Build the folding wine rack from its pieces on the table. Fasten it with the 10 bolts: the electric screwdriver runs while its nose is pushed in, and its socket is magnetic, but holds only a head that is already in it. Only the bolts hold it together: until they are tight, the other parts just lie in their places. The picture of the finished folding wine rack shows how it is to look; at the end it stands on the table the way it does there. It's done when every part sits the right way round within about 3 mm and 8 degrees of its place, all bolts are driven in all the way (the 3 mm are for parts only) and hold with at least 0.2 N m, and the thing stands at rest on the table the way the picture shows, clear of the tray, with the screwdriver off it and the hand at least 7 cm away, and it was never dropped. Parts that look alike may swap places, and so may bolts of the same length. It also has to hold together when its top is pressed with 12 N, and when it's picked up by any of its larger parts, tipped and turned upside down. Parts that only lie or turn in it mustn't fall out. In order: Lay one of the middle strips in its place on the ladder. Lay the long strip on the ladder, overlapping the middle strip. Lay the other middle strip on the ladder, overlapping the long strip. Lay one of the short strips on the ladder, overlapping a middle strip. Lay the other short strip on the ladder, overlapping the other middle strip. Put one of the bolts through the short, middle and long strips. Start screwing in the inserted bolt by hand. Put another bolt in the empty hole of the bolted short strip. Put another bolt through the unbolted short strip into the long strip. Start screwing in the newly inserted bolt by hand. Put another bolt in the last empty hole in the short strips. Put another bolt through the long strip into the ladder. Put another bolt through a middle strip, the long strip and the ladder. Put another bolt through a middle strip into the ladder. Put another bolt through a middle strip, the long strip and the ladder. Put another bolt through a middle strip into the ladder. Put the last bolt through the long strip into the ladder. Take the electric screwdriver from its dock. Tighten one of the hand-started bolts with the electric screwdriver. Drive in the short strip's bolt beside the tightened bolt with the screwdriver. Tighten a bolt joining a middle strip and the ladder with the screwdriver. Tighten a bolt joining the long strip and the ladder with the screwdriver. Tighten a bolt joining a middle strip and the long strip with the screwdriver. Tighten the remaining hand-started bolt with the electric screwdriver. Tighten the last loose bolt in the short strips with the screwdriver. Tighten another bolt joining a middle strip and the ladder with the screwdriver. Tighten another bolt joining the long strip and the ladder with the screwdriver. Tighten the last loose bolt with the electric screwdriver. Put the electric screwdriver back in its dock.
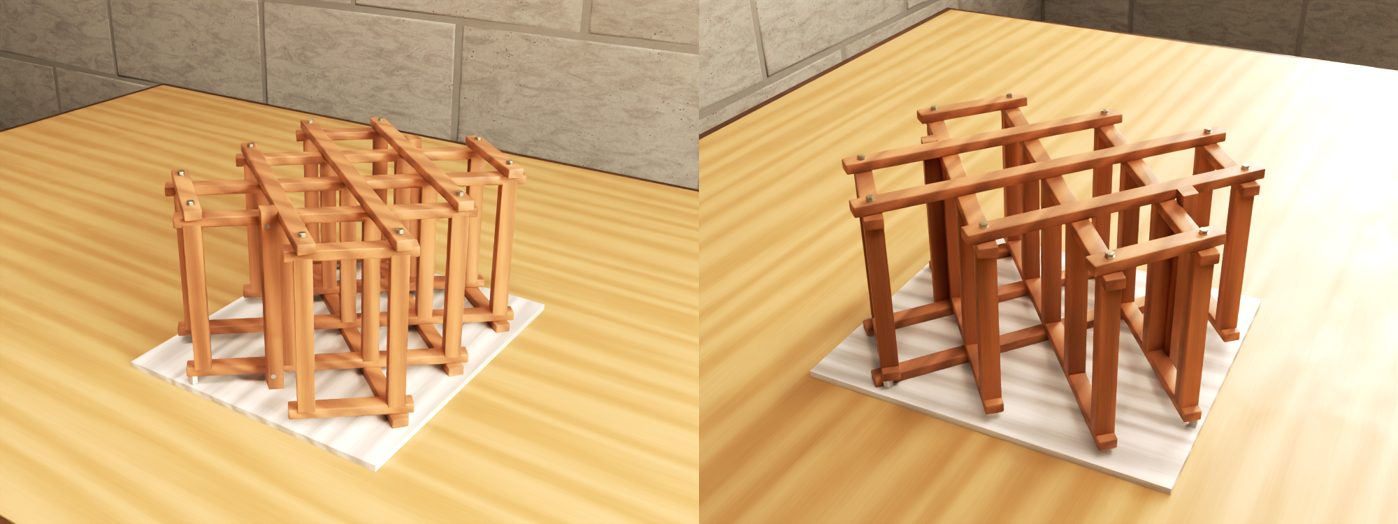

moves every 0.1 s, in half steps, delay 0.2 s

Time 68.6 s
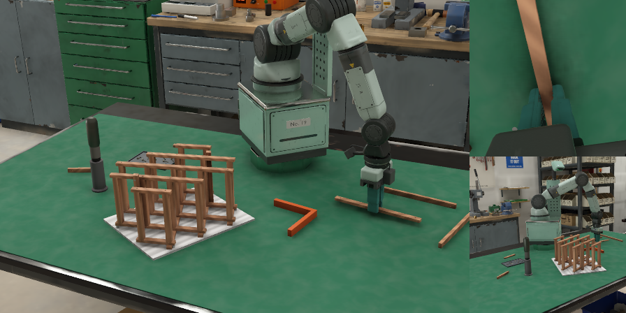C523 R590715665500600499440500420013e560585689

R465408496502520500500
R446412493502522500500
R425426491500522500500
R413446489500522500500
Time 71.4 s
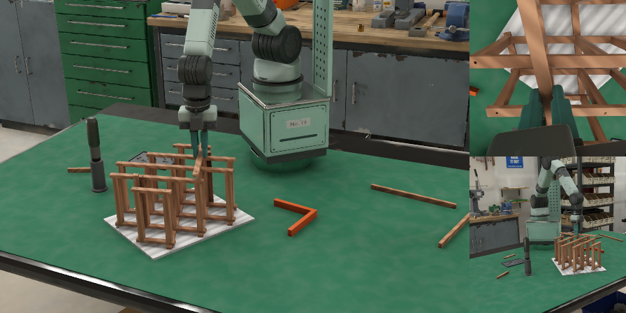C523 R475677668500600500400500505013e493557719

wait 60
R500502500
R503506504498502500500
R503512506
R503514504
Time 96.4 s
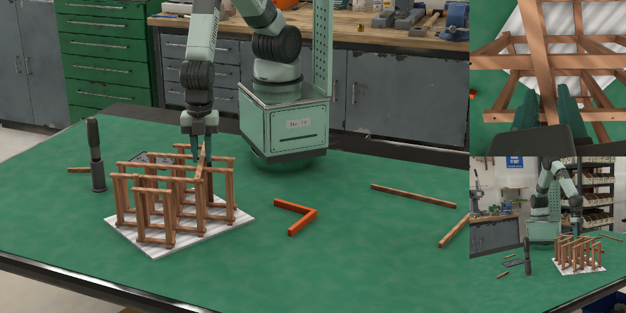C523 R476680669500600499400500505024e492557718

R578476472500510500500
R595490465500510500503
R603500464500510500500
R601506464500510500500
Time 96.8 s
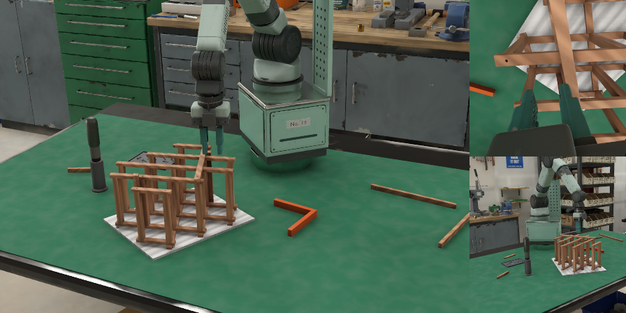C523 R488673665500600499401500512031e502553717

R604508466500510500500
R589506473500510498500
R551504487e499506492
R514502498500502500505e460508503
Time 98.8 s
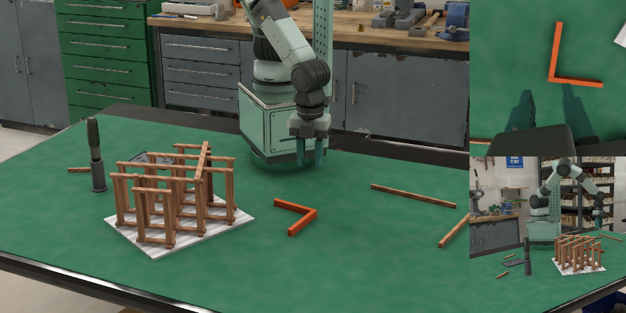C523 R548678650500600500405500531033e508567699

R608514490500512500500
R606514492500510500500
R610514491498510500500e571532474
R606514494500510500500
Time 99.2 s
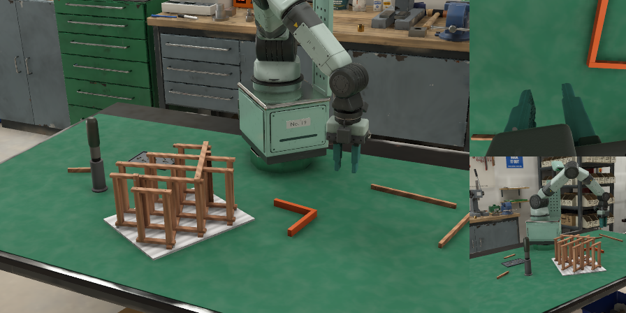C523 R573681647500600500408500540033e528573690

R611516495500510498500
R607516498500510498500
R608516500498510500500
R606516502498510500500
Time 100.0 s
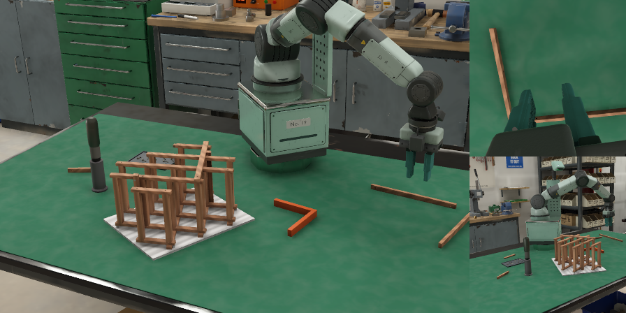C523 R618687646500600500415500553033e561590686

R593536508498510500500
R587548509500510500500
R566562505500510500500
R541568503e533578504
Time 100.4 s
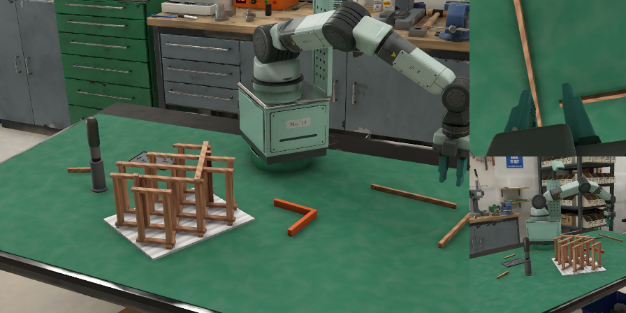C523 R639694648500600500419500559033e578605689

R518560501498504498500
R506544497e499542494
R502524498
R500510500500500500500
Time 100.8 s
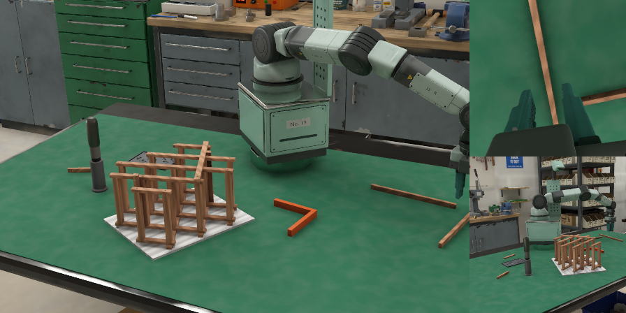C523 R647707649500600499422501562033e583618690

hold
R500500500
hold
hold
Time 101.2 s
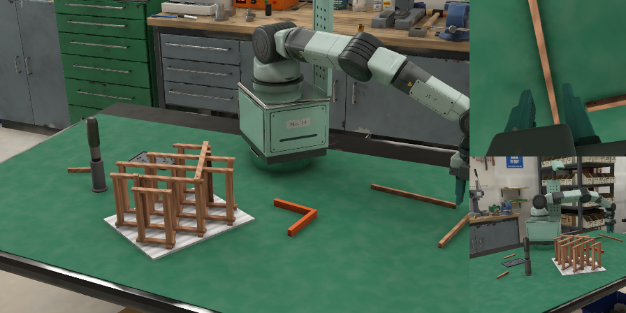C523 R647709649500600499422501562033e583619690

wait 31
R500506502500500500497
R498516502
R497530505500500500491
R495544505
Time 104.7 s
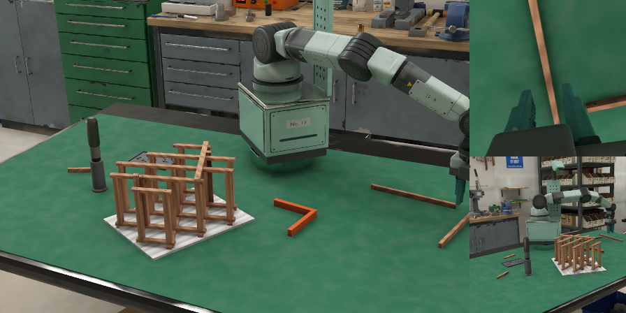C523 R647709649501600499422501562031e583620690

R495546507
R493530507
R493514507
R491502506
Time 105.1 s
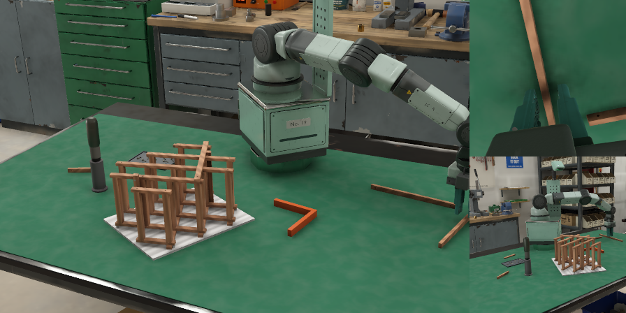C523 R646717650500600499422501562024e583623690

R491496506
R493496505
R495496505
hold
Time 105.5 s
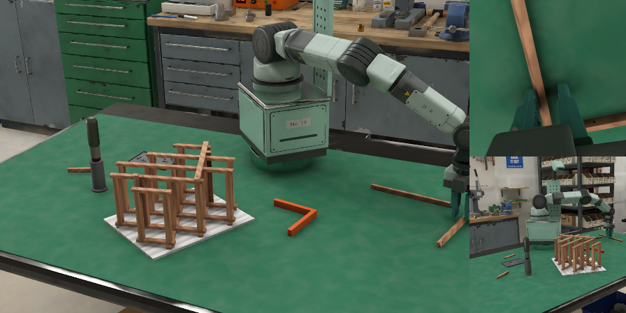C523 R644718652501600499422501562024e581621688

hold
hold
hold
hold
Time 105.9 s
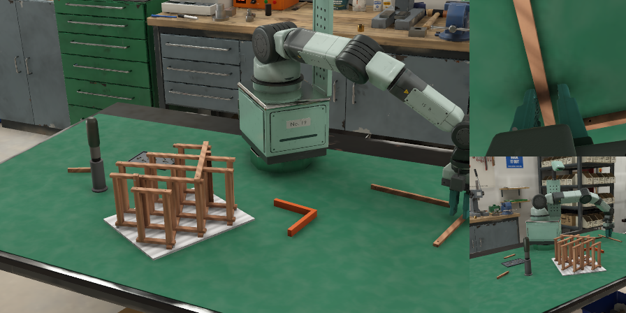C523 R644718652501600499422501562024e581620688

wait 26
R500500500500500500505
R505506495
R509510492
R506514497500500500497
R502512500
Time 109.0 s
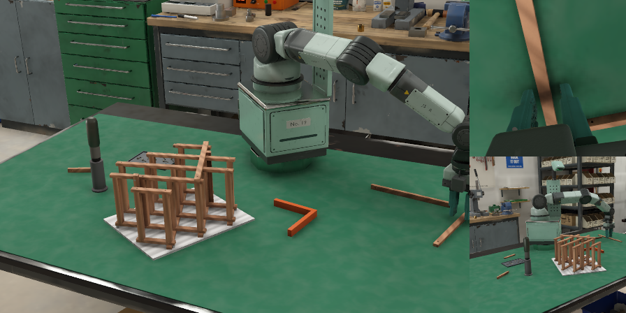C523 R644719651500600499422501562029e582623689

R500510500
R502506498
R500504500
R500504500
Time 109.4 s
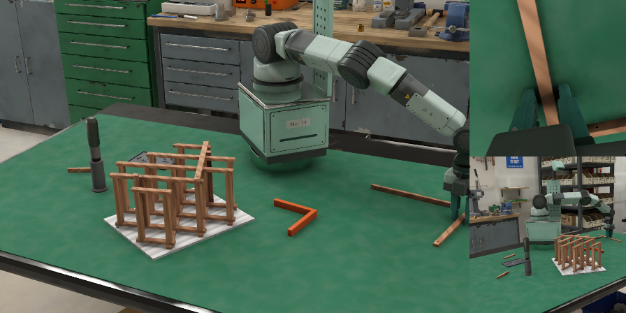C523 R645721651501600499422501562026e582624689

hold
hold
hold
hold
hold
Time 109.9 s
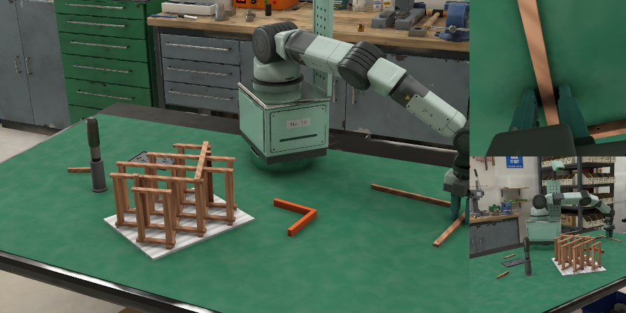C523 R645721651501600499422501562026e582625689

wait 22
R500502500500500500474
hold
hold
hold
hold
hold
hold
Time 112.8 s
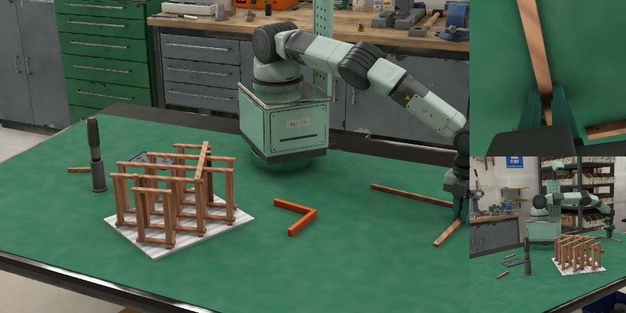C523 R645721651501600499422501563013e582625689

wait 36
R500500500
R500490500
R500476500
R500452500500508500500
R500430500500514500500
R496404499500522500500
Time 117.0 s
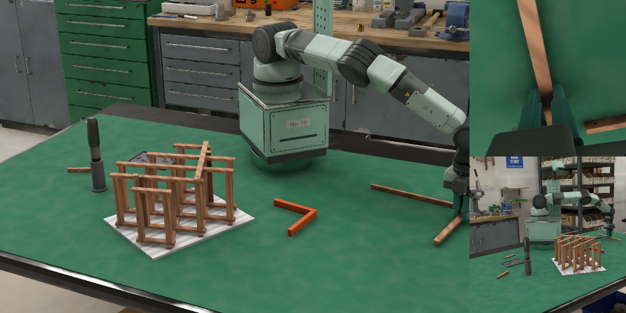C523 R645718651501600499422501563013e582623689

R487392498502528500500
R469394495502532500500
R450404492500534502500
R429418490500538502500e438416496
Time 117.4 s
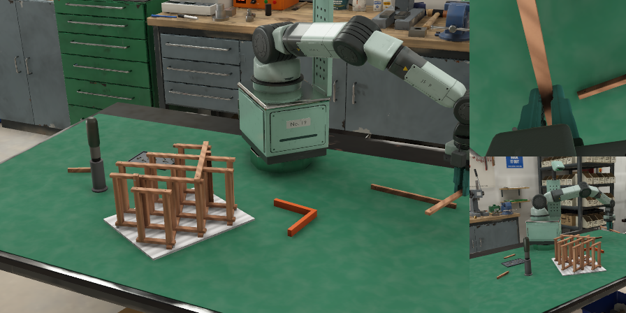C523 R643698651501600499434501575013e579608689

R417438488502540500500
R402456484502540500500
R391466482500540500500
R389476482500538502500
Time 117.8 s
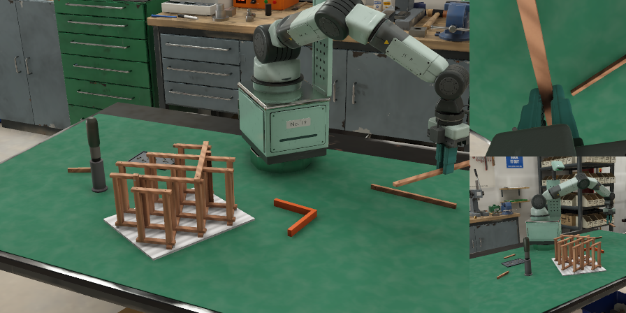C523 R625682648501600499460501592013e563587689

R388478485500538502500
R386480487502538500500e426454509
R387480491500538500500
R389482493500538500500
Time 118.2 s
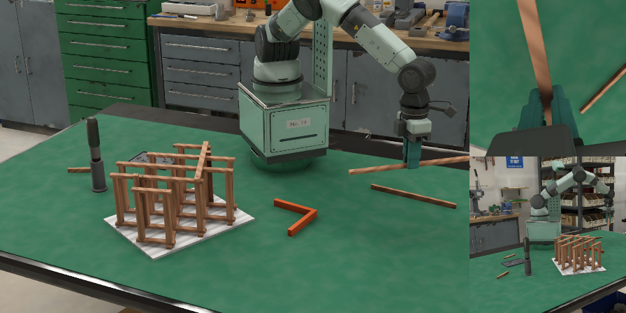C523 R604678645500600499484501599013e552578690

R387482493500538502500
R390486497502538502500e438468519
R388486499502538500500
R385486502500540500500
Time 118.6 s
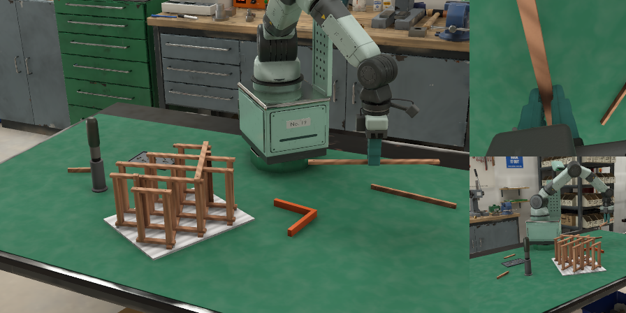C523 R578674643500600499515501599013e536568695

R385486504500538500500
R383488506500538502500
R384490508500538502500
R388492509500538500500e450482527
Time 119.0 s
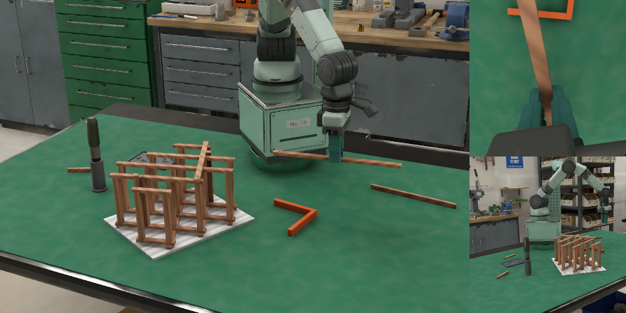C523 R557671643500600499539500592013e527563699

R388492511500538500500
R385492516502540500500
R389492517500538500500
R388494519500538500500
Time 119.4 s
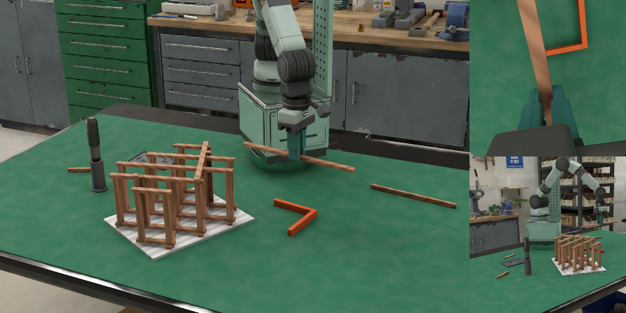C523 R530669646500600500565500576013e514558706

R388494519500538502500
R386496522502540502500e455496522
R388498523500538500500
R389502525500538500500
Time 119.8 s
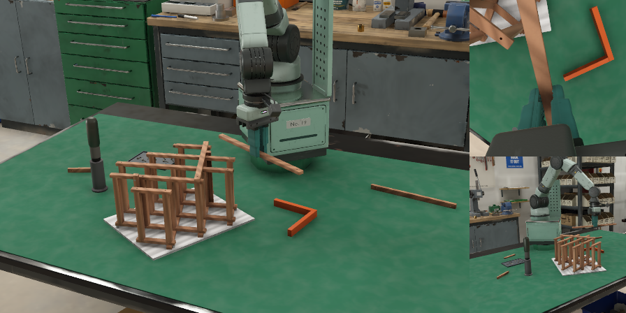C523 R510668649500600500582500557013e509556710

R389502527500538500500
R389504529500538500500
R388506531500538502500
R390510533500538502500
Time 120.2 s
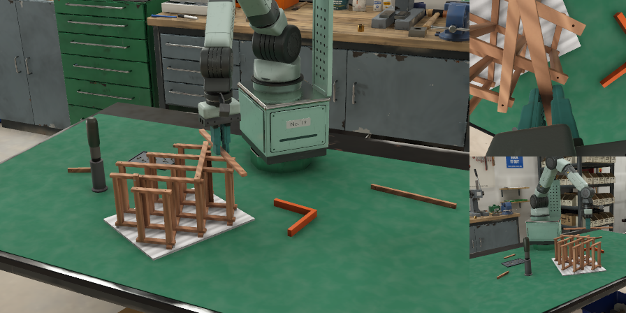C523 R486668655500600500595500533013e499556715

R398512532500536500500
R411522527500534500500
R434530519500530500500
R463532510500518502500
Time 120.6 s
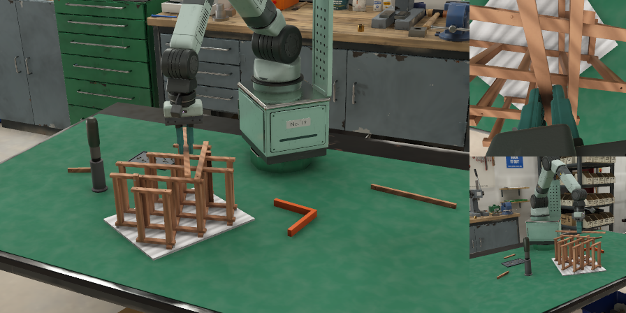C523 R464671661500600500600500506013e491559717

R487528504e483516495
R500516500
R500508500500500500500
hold
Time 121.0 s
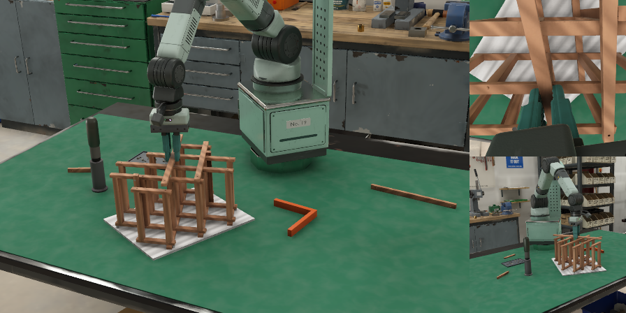C523 R457677663500600500600500495013e486563716

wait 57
R502502500
R502508498
R502512498500502500500
R500512500
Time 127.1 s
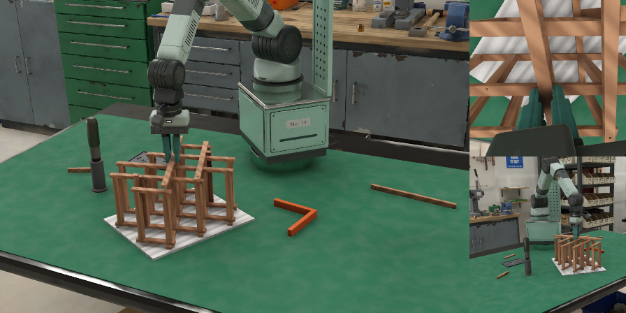C523 R457677663500600500600500495013e485564715

R500510500
R500508500
R502506500
R500506500
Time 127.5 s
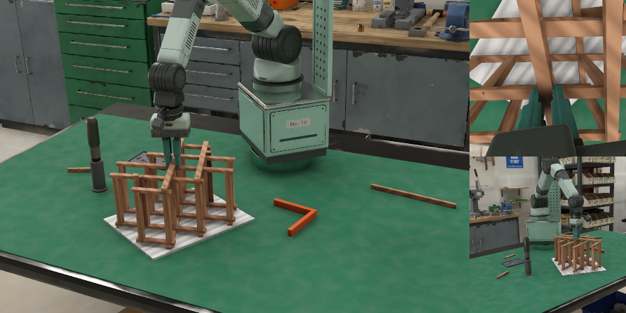C523 R457680663500600500600500494013e485565714

hold
hold
hold
hold
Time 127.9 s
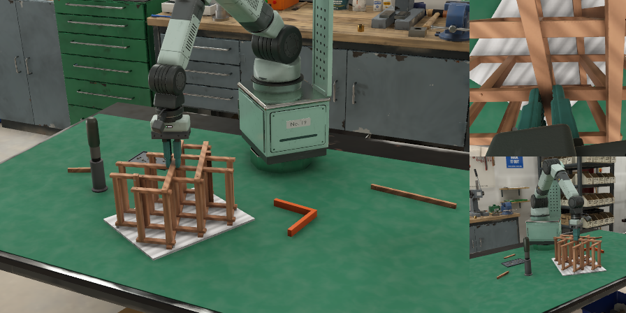C523 R457680663500600500600500494013e485565714

hold
Re527498479
hold
hold
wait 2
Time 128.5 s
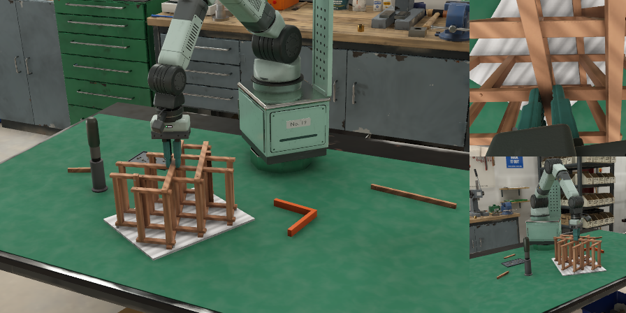C523 R457680663500600500600500494013e488565712

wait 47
R500500500
R500500500500500500514
R500500500500500500511
hold
hold
hold
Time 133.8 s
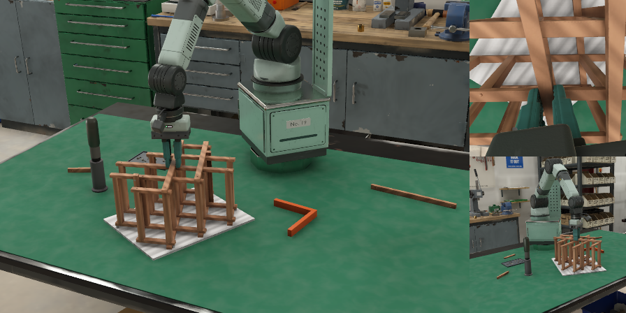C523 R457680663500600500600500494024e488565712

hold
hold
hold
hold
Re516500489
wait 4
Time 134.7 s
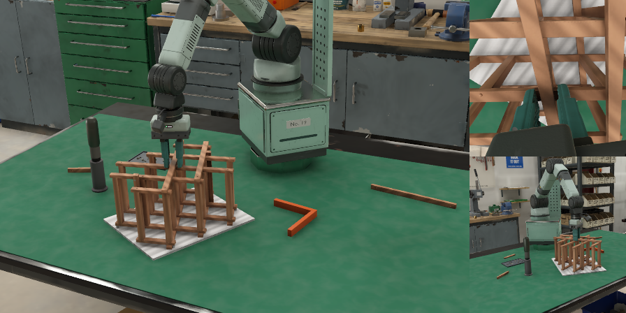C523 R457680663500600500600500494024e490564710

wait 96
R502494500
R502484500
R504474499500494500500
R510470498500484500500
R520470497500474500505
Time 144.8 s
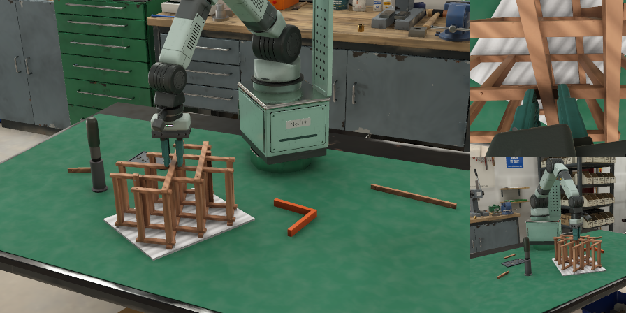C523 R458678663500600500600500495024e491563711

R534474494500466500500
R543480491500462500503
R551486489500460500500
R553490491500460500500
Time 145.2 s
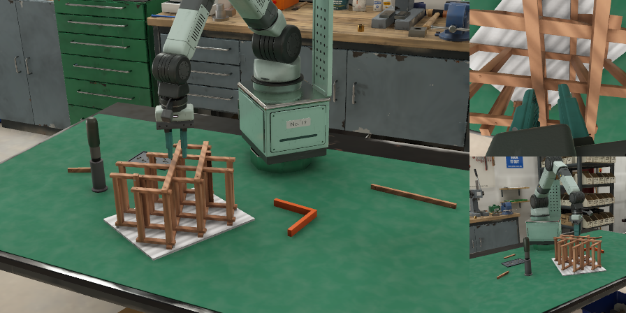C523 R462673662499600500599501511029e494560714

R553492491500462500500
R553494489500462498503
R557496488500462498500
R559496490500460500504
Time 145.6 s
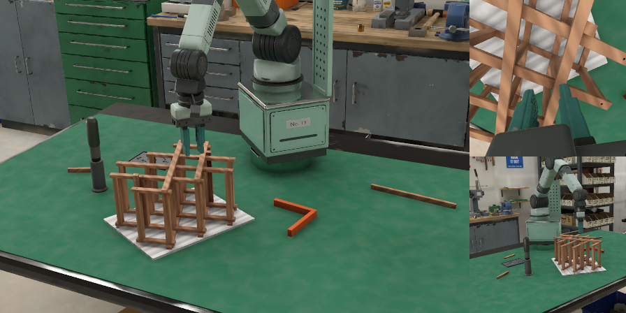C523 R474670660499600500591501542027e498556715

R557496492500462500500
R559496492500462500500
R559498492500462500500
R560500494500462500500
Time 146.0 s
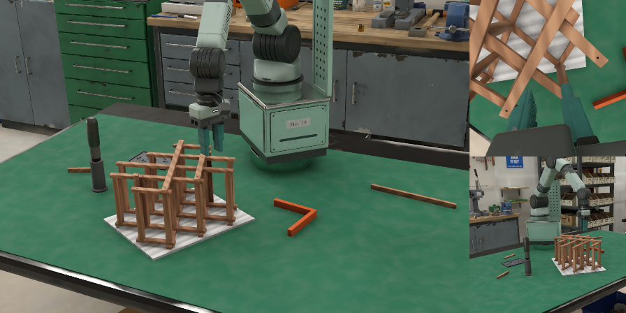C523 R486670658500600500576501565031e503555715

R560500494500462500505
R562498493500460500500
R562498495502460500500
R560500498502460500500
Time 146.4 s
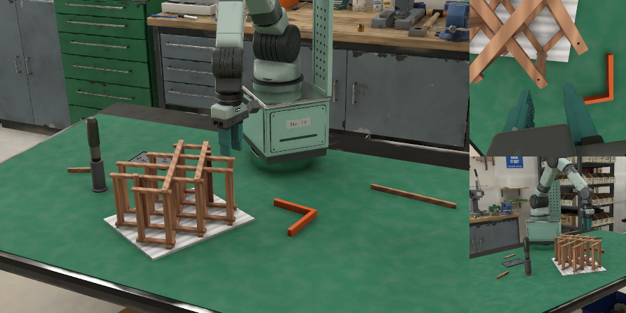C523 R499669656499600499554501584036e507554714

R560500498500462500500e508498499
R559502498500462500500
R559502500500462498503
R559504502500460498500
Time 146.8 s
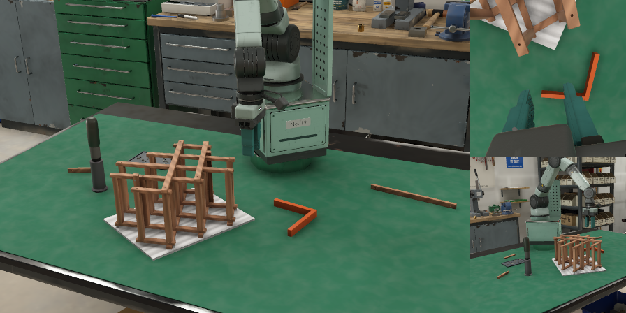C523 R511669656499600500529501596036e509553714

R559502502500460500495
R559502502500462500500
R560502504500462500500
R560504504500462500500
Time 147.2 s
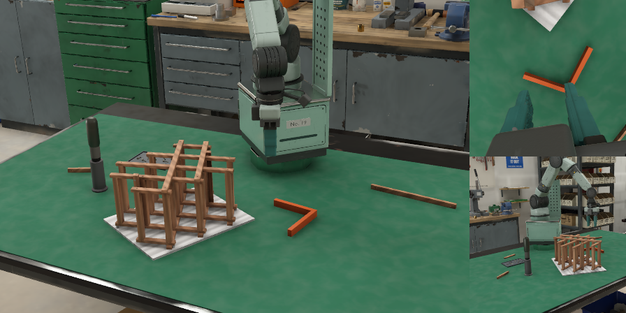C523 R524670656499600500500500600034e513553712

R560504504500462500500
R562504504500462498500
R560502506500462500500
R560504508500460500500
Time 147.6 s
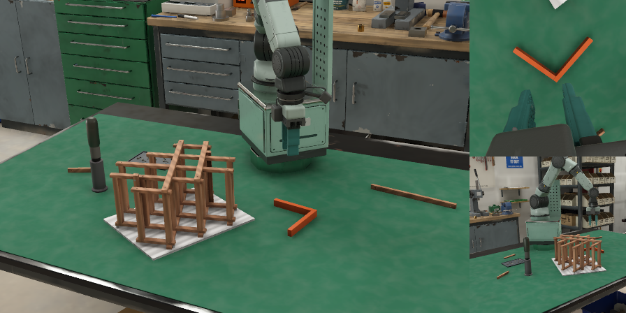C523 R536671657499600499473500596034e516554711

R561504510500460500500
R559506510500462500500
R559506512500462500500
R557506513500462500500
